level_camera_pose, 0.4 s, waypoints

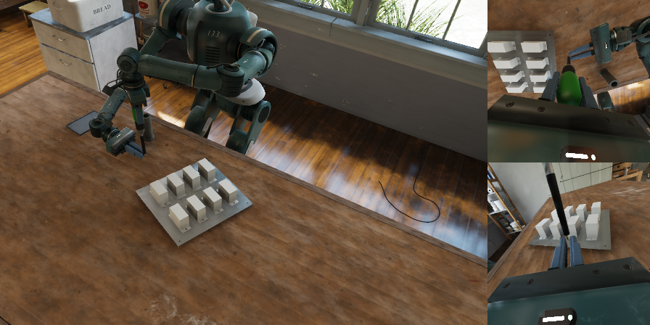R -320 1000 1090, 85 15 -50, -51 0 -86, 7. L -307 822 1080, 0 100 0, -42 0 91, 35. Base. Camera 1091, 4 68 73, 100 -5 0
R420750523585515450449500414007 L423705520500600500458500591035 B500500500

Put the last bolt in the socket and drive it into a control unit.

R406736548572554457443511419009 L434714499500600500458500591000
